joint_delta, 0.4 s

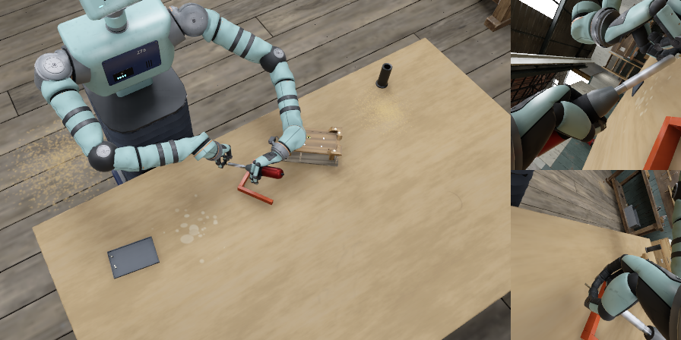R joints 82 16 -78 78 102 -59 -33, 443 140 54, 27 0 -96, -45 88 -13, 0, tips 15 34 90, 16 45 91, 5 37 54. L joints 49 54 -49 71 -37 59 50, 573 176 103, 33 -63 -70, -3 73 -68, 0, tips 12 -35 102, 17 -39 103, 4 -34 101. Torso joints 218. Base. Camera 1260 -231 1492, -44 27 -86, 51 86 0

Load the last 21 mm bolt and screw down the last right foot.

R568465444496448454650501t500503499i501497498m500500501 L501502499503499497504500t506480491i498523484m501502498 B500500500
